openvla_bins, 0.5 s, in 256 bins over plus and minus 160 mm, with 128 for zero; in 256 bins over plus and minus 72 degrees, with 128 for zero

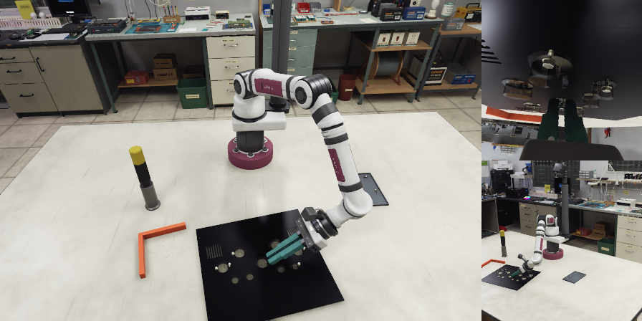R 81 245 737, -77 59 25, 22 61 -76, 6. Camera 675, -3 -78 -62

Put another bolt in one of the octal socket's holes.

128 129 129 128 128 128 0
